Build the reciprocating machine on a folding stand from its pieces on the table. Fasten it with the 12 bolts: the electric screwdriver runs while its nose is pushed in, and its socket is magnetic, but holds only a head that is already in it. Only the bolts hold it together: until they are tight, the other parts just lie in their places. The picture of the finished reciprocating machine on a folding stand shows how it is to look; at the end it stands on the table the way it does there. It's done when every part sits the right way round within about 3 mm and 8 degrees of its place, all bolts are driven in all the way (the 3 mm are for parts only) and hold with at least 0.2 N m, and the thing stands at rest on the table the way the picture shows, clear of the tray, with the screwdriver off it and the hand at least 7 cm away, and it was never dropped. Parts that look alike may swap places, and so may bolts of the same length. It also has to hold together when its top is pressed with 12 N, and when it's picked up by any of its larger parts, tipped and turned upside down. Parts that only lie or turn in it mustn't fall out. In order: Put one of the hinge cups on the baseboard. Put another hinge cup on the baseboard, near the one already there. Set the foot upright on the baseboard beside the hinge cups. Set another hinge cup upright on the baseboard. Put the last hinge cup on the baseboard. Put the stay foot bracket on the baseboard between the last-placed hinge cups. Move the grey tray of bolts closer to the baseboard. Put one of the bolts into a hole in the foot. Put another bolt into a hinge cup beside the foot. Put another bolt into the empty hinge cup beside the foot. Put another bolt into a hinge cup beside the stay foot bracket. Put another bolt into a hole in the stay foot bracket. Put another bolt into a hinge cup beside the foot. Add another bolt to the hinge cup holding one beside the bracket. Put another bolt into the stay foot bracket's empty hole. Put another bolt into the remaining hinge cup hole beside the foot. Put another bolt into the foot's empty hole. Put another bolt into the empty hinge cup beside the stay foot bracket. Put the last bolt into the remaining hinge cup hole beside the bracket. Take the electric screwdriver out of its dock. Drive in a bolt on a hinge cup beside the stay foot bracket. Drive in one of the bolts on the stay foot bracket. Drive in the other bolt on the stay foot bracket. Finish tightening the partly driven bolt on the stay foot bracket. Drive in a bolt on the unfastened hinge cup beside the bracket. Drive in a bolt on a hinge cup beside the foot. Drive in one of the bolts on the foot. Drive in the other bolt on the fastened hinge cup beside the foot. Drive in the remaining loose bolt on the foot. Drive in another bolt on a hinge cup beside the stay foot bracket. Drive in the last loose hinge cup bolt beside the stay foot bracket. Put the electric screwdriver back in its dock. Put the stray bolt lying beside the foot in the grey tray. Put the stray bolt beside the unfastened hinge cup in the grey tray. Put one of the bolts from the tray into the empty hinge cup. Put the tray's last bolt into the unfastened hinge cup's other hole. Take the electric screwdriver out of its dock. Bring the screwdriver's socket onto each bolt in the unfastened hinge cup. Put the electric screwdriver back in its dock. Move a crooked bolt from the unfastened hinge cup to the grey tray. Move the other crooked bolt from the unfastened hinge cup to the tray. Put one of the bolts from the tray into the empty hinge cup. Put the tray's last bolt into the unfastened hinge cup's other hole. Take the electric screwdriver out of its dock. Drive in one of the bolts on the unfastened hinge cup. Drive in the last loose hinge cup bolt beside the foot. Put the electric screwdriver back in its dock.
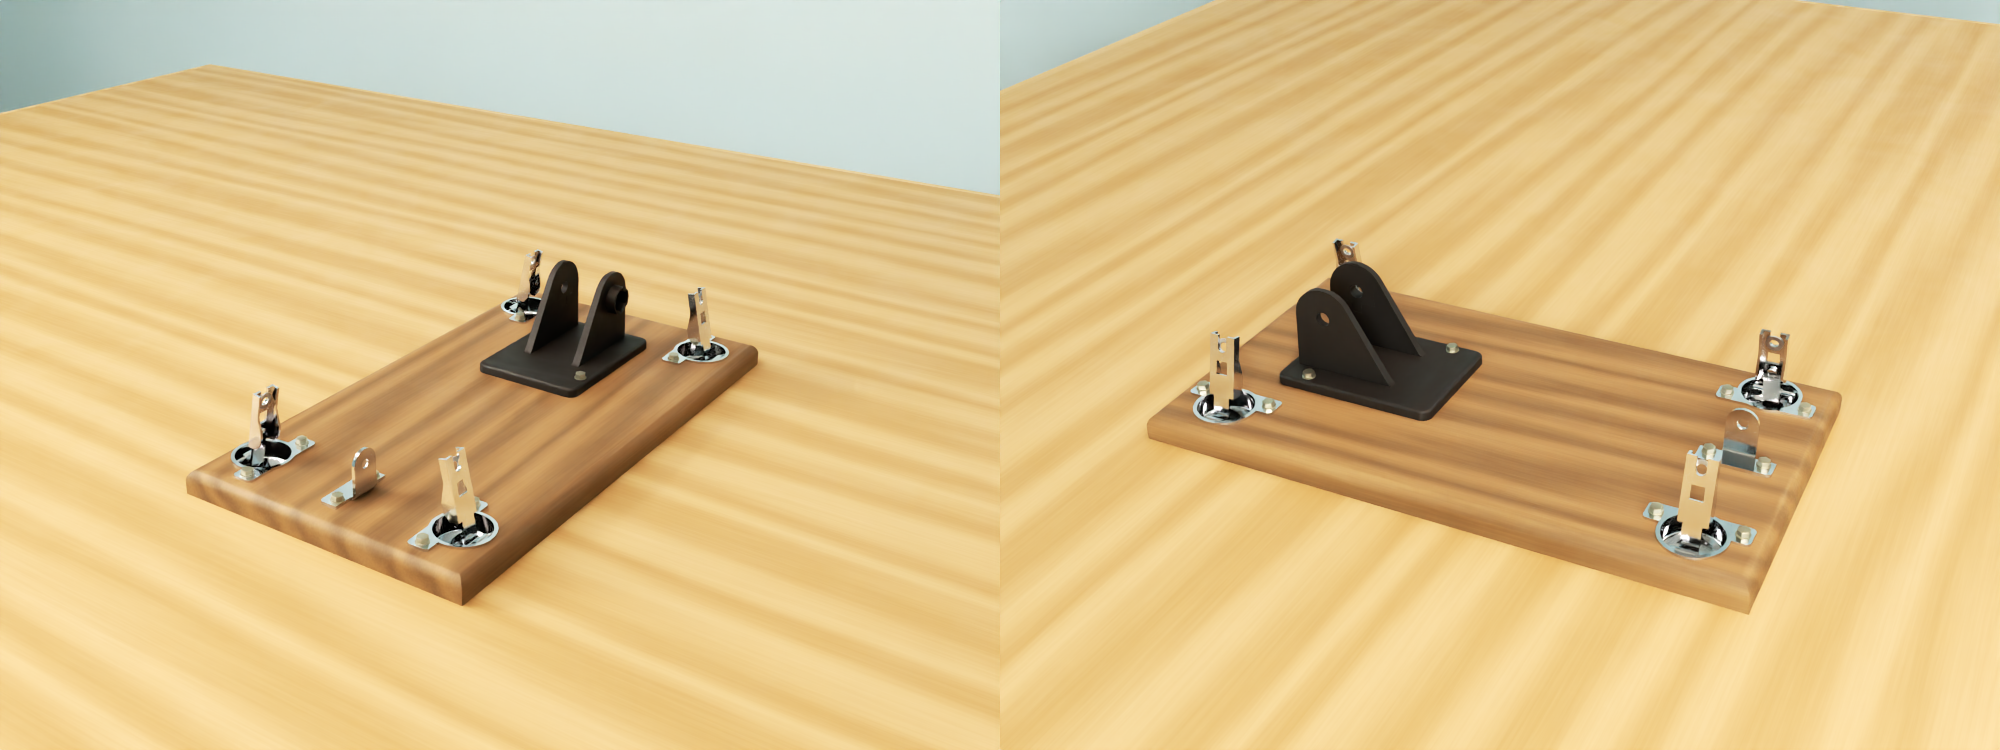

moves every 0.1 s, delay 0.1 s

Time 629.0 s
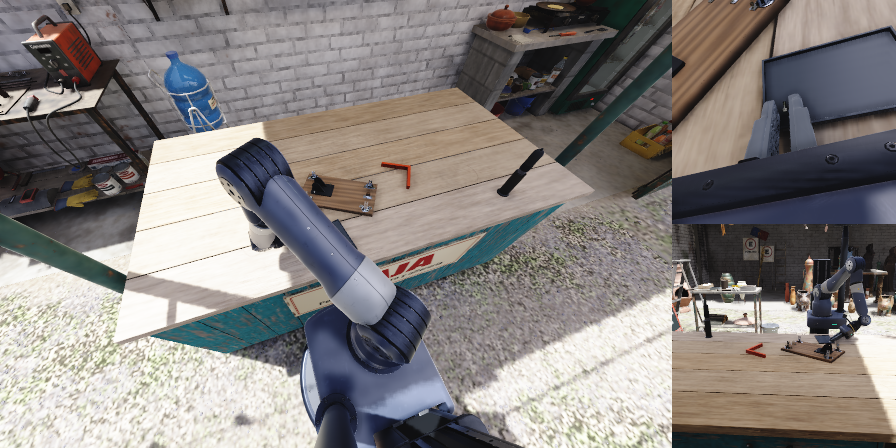C556 R488674363575549545551500414008e466565320

hold
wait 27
R501500500
R502494500
R502486500
